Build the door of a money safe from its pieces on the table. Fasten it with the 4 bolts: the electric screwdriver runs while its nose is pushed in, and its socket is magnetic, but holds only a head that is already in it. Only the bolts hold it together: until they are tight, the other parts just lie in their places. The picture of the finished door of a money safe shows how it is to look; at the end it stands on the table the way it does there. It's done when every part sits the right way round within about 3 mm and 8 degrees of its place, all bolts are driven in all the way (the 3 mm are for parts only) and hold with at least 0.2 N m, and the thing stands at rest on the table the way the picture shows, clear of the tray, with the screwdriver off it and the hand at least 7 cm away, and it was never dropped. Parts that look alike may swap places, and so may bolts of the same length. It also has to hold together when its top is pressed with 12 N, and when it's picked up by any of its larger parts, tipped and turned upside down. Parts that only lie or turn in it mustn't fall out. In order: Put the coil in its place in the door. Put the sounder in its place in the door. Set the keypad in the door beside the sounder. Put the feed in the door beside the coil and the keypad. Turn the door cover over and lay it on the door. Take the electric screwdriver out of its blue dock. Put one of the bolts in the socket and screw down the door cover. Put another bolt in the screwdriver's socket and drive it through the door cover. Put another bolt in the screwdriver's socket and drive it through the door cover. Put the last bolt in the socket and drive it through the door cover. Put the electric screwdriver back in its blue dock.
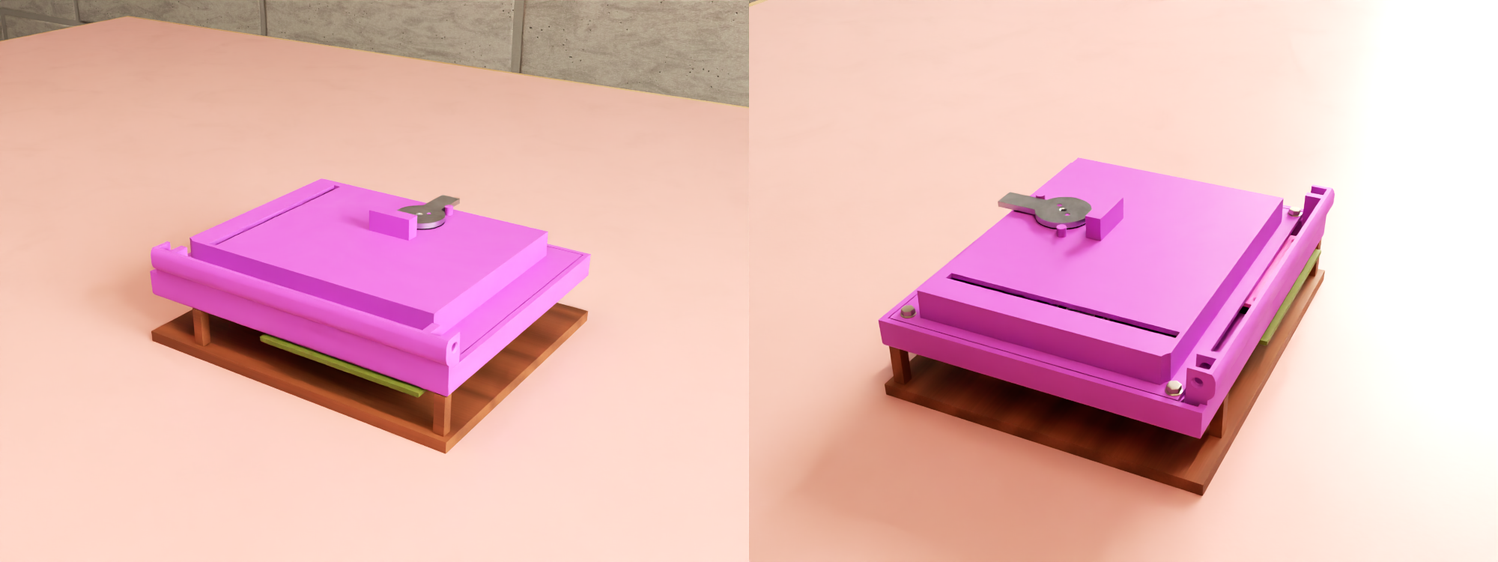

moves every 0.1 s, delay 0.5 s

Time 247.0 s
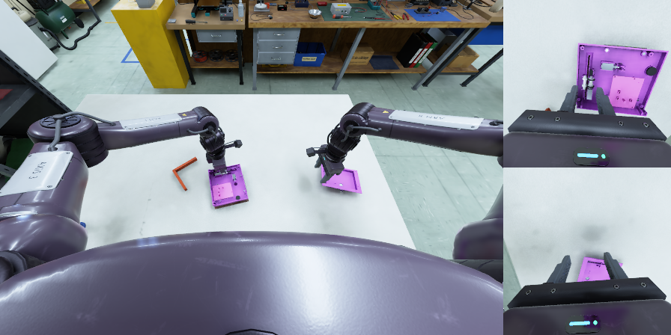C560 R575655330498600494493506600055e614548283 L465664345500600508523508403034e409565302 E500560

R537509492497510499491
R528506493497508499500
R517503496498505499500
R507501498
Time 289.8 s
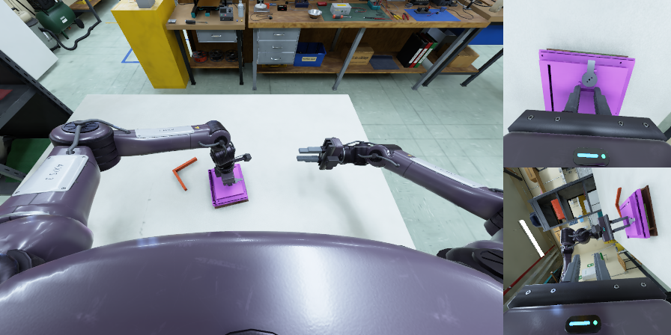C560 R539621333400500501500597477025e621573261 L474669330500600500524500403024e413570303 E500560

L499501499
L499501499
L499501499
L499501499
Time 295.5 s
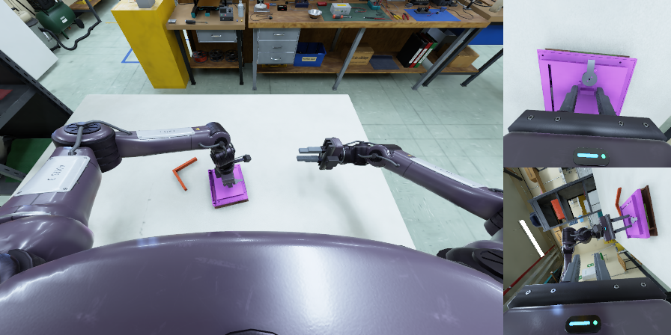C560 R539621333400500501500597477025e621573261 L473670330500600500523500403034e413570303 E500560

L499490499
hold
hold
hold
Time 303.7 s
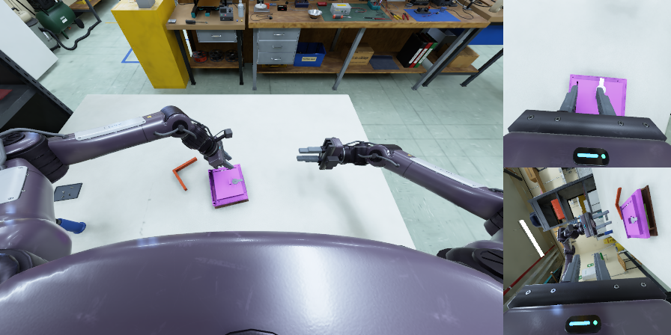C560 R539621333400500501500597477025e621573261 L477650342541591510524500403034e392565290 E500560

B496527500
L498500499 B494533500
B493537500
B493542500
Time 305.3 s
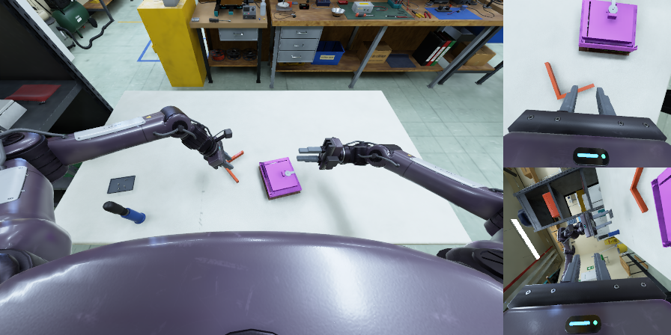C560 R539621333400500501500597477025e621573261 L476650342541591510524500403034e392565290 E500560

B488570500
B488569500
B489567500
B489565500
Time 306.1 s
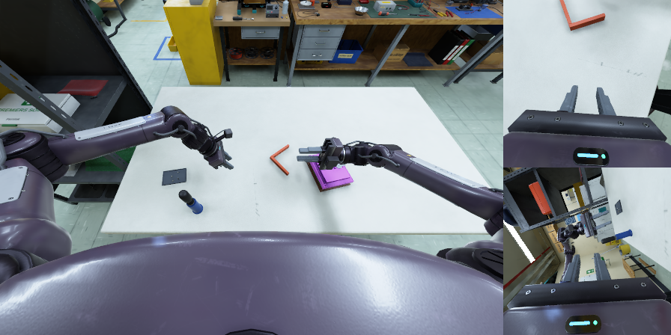C560 R540621333400500501500597477025e621573261 L477650342541590510524500403034e392565291 E500560

B492549500
B493544500
B494539500
B494534500
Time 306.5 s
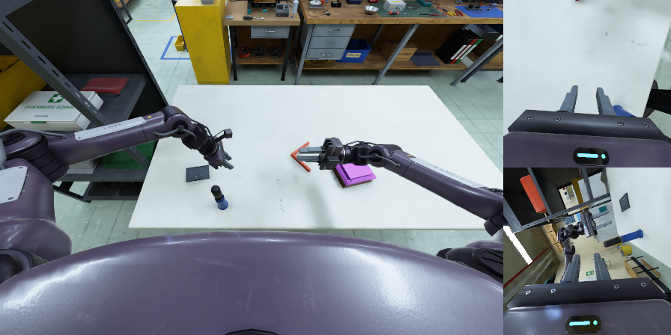C560 R540621333400500501500597477025e621573261 L477650342542590510524500403034e393565291 E500560

B495529500
B496523500
B497517500
B498512500
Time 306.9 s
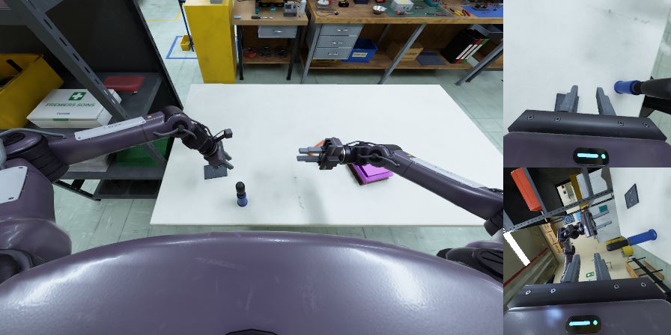C560 R540621333400500501500597477025e622573262 L477650342542590510524500403034e393565291 E500560

B499507500
hold
hold
hold
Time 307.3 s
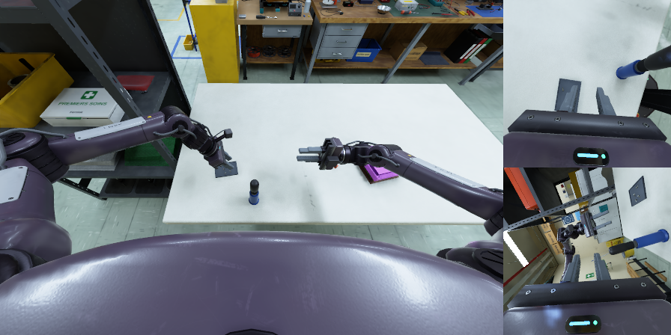C560 R540621333400501501500597477025e622573262 L477650342542590510524500403034e393565291 E500560

hold
hold
hold
hold
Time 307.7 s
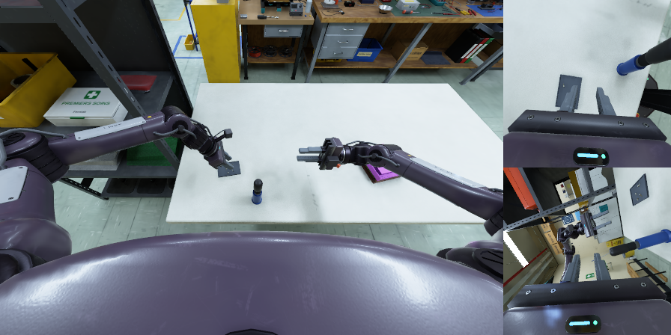C560 R540621333400500501500597477025e621573261 L477650342541590510524500403034e392565290 E500560

hold
hold
hold
hold
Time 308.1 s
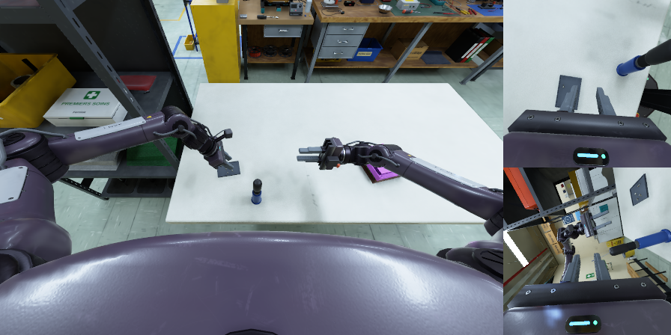C560 R540621333400500501500597477025e621573261 L476650342541591510524500403034e392565290 E500560

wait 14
R498499498500500499536 L499500499499499500475
R496501497501500496500 L498502499498496501500
R492503495502500491500 L498505500496490503500
R486505493502500484500 L496509500493483506500
R481506490503499478500 L494512500490477508500
R478508488504499474500 L492515500488472510500
R477509487504498472500 L491517500488468512500
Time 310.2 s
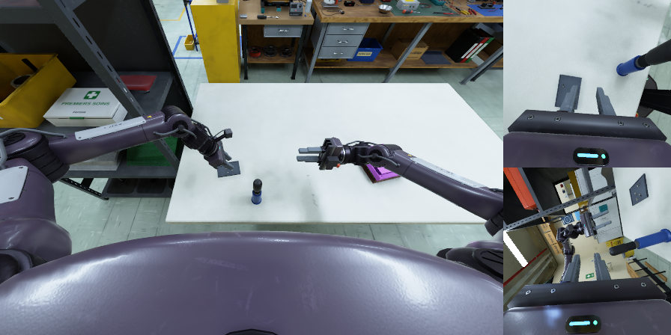C560 R539621333400503500503597477025e621572261 L476650342540591509526498404034e392565291 E500560

R478509486504498471500 L491518501490466512500
R478509486504497471500 L491516501492467512500
R478509486503497470500 L492514500494471511500
R478508486503497469500 L494511500496477509500
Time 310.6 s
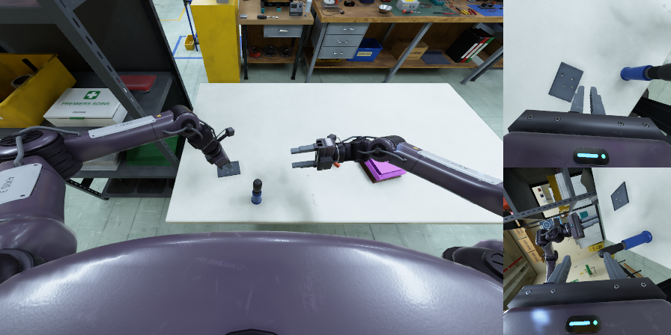C560 R531624329405533501532593482061e623565261 L474656342527596507557490419009e399568295 E500560

R479507487503496470500 L495507500497484506500
R479506488503496471500 L497503499499490504500
R479506487502496471500e448491560 L498501499500496502500
R481505487501496472500e439476559
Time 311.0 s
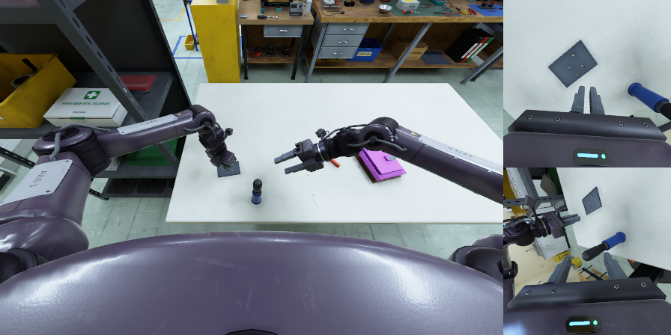C560 R523628324425566500565575488061e622563265 L471662343509600503587493452009e407571299 E500560

R484503488501496474500e435468551 L499499499
R487502490501497478500e439470537
R492501493501498485500e456479522
R496499496501499492500
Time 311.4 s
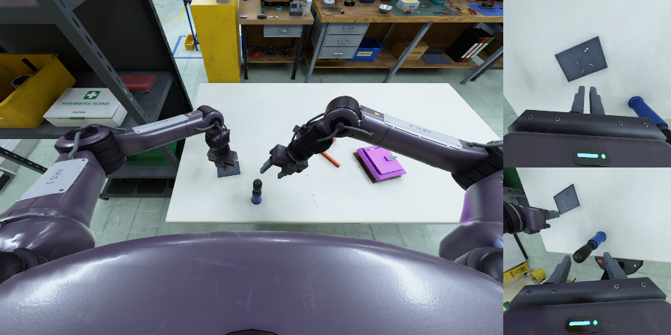C560 R513631318466594500594534496061e604563291 L470665343500600500596500472009e413573301 E500560

hold
hold
hold
hold
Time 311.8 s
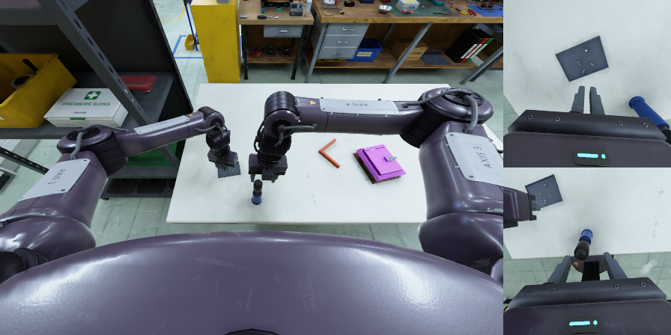C560 R508633314497600501600503501061e581551307 L470666343501600500596499472009e415573301 E500560

hold
hold
R500500498
hold
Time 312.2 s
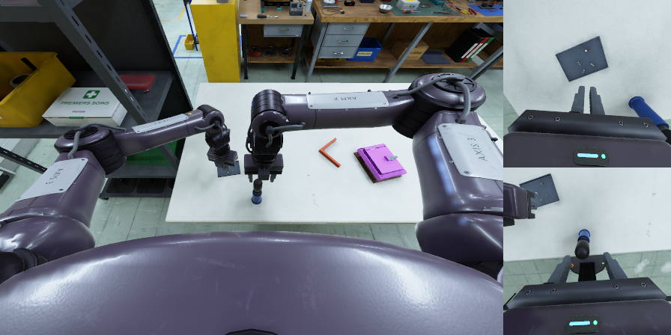C560 R507632314500600501600500501061e578549308 L470665343500600500596500472009e414573301 E500560

hold
hold
hold
hold
hold
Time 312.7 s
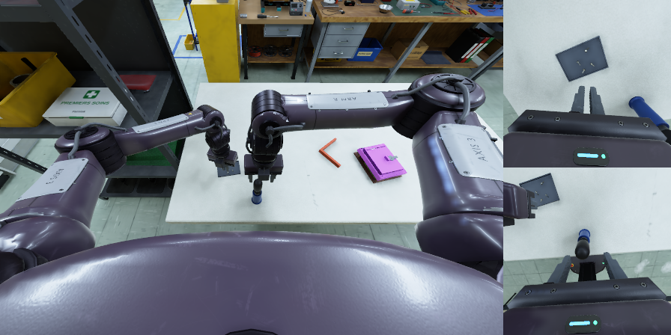C560 R507632314500600501600500501061e578550308 L470665343500600500596500472009e414573301 E500560

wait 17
R500500499e497496501
R498502499
R496505499e493494502
R495509499e491492503
R495514500500500500500e490492503
R496520499e489497503
R498523499e490500502
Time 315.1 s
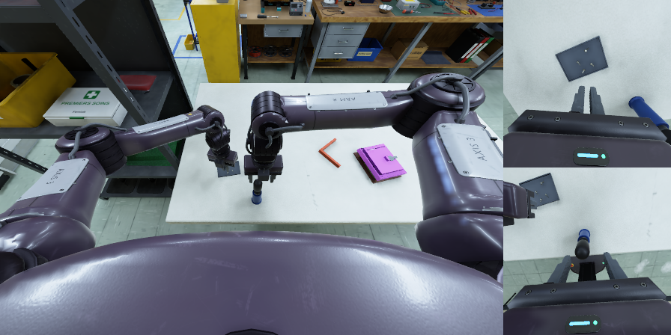C560 R507633314500600501600500501061e577549309 L470665343501600500596500472009e414573301 E500560

R499527498 Le502502502
R501527498e495514501
R501525498
R500519500
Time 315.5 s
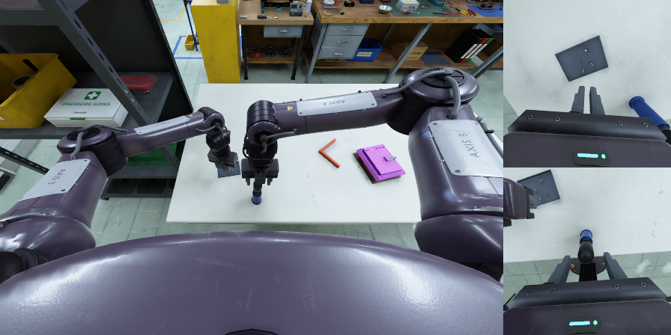C560 R505641314500600500600500501061e573547310 L470666343501600500596500472009e414573301 E500560

R501516499
R501511499
R500506499
hold
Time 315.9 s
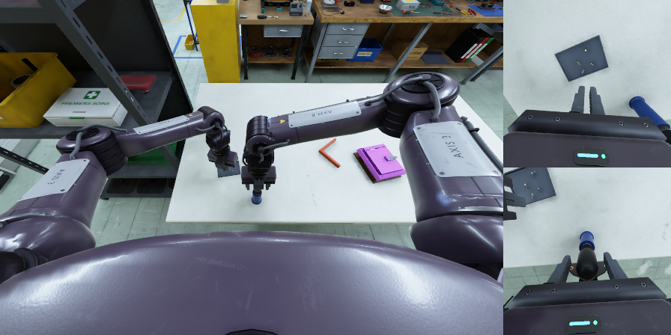C560 R504651314500600500600500501061e571550310 L470665343501600500596500472009e414573301 E500560

R500500499
R501500499500500500460
R501500499500500500460
R500499499500500500460
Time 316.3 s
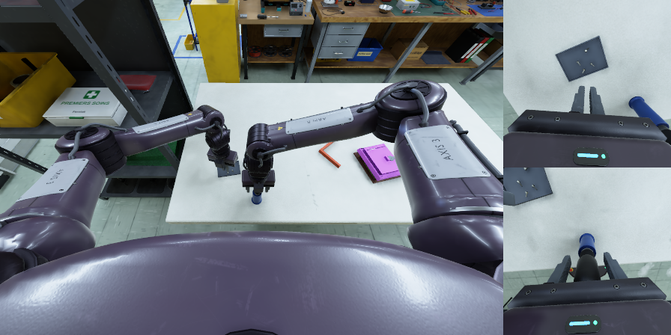C560 R505656314500600500600500501061e570554310 L470665343500600500596500472009e414573301 E500560

R500499499
R500499499500500500460
R500499499500500500465
R500499499
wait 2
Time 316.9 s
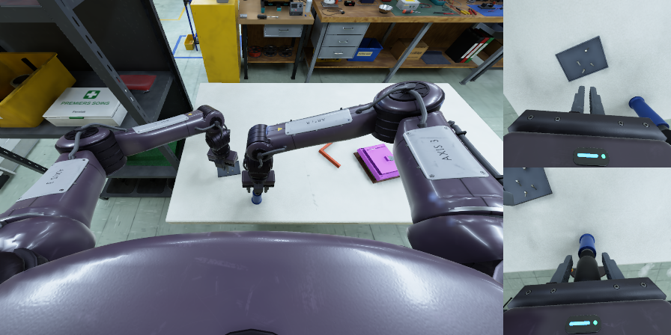C560 R504657314500600500600500501041e570554310 L470665343500600500596500472009e414573301 E500560

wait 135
L500499499500499500500
R500498499 L501500500499496499500
R500496499 L502502500498492499500
R500493499 L504504501495485498500e511496506
R500490499 L507505503493479497500
R501484499 L508506506491472497500
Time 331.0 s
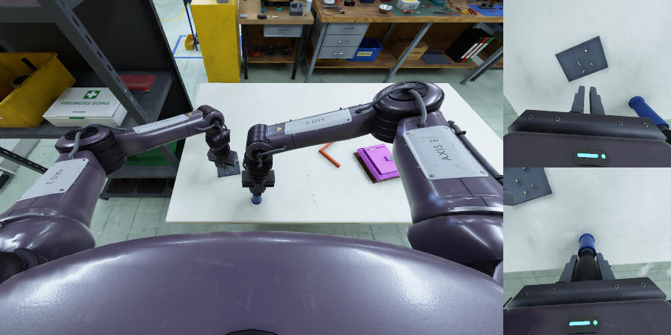C560 R505657314500600500600500501035e569554310 L470665343500600500596500472009e414573301 E500560

R501479499 L509508506489467497500
R500475499500499500500 L509508507489466497500
R500472499 L509509505488468498500e531504506
R500469499e503479499 L508511503489474499500e534499507
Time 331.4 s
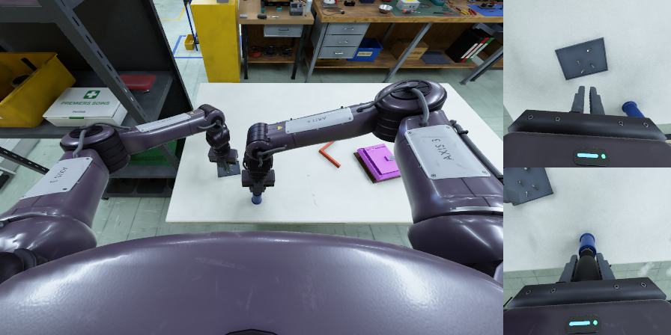C560 R504654314500600500600500501035e570553310 L472667344504600494600495494009e417573303 E500560

R501468498e500470499 L506512503492480500500
R501471498e498467498 L503512502495488500500
R500476499e498471497 L501511500498494500500e524502501
R500483499 L500508499
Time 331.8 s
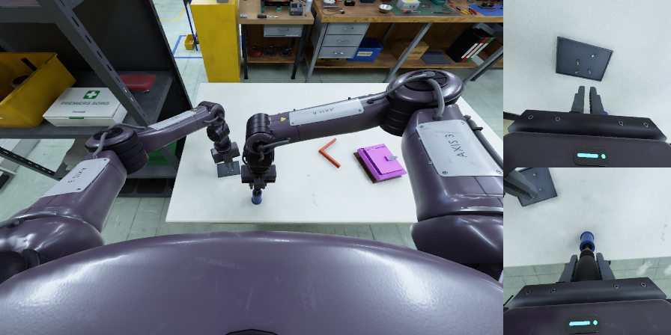C560 R504644314500600500600500502035e572547310 L476671347515597480590495544009e428576304 E500560

R500489499 L500504498
R500493499 L500502498
hold
hold
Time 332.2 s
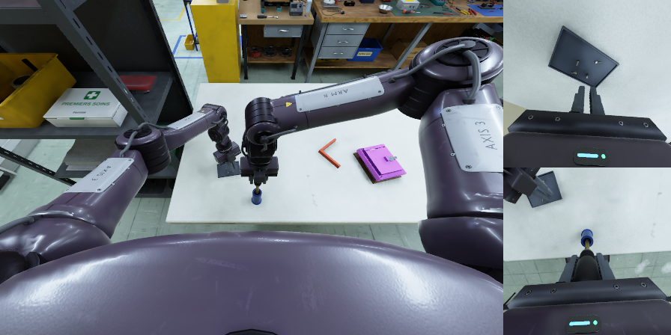C560 R504633314500600500600500502035e571535309 L477677349520595475579500562009e439577305 E500560

hold
hold
hold
hold
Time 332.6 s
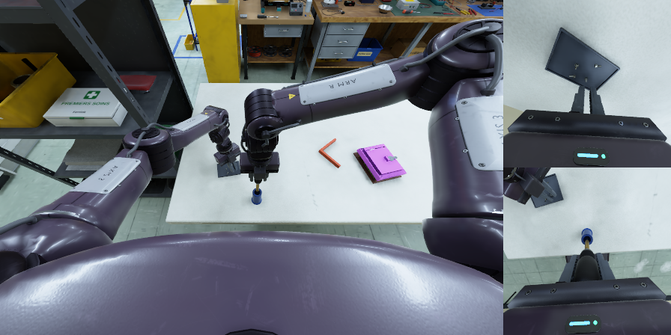C560 R504630314500600500600500502035e572533309 L478679349520595475579500562009e441578305 E500560

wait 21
L500501496
L500504496
L499507495
L499507495
L500505496
L500503497
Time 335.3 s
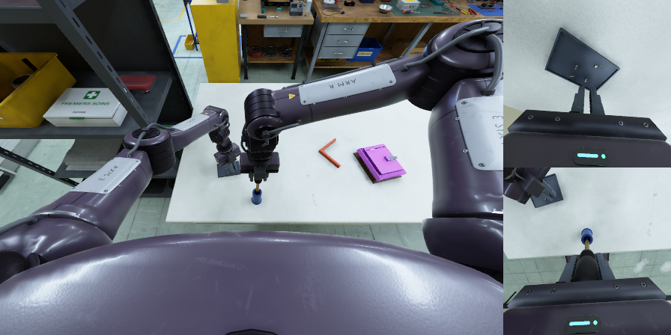C560 R505630314500600500600500502035e572533309 L478679349520595475579500562009e441578305 E500560

L500502497
hold
L499499496
hold
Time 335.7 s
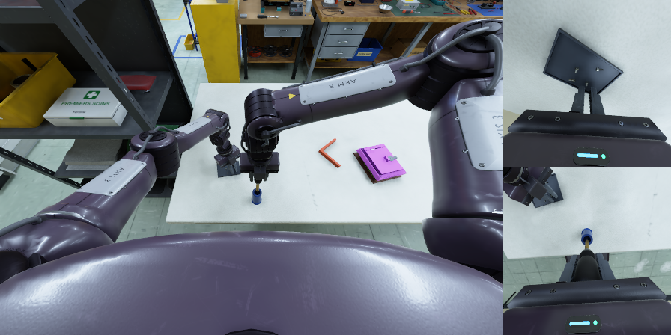C560 R505630314500600500600500502035e572533309 L477683349520595475579500562009e443579305 E500560

L499499496500500501491
hold
R500499499
hold
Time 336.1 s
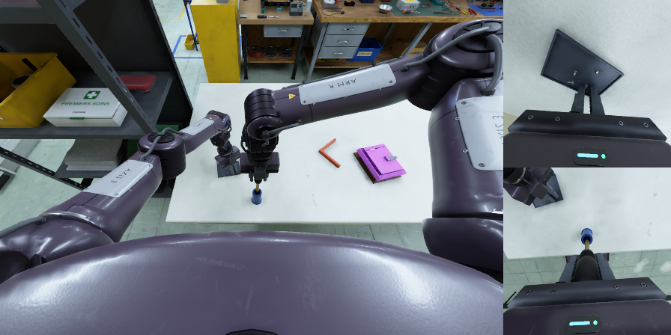C560 R504630314500600500600500502035e572533309 L477684349520595475579500562009e447580304 E500560

hold
hold
hold
hold
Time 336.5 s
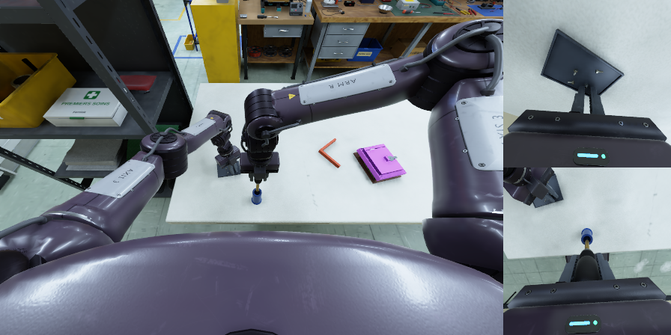C560 R504630314500600500600500502035e572533309 L477684349519595475579500562009e448580304 E500560

hold
hold
hold
hold
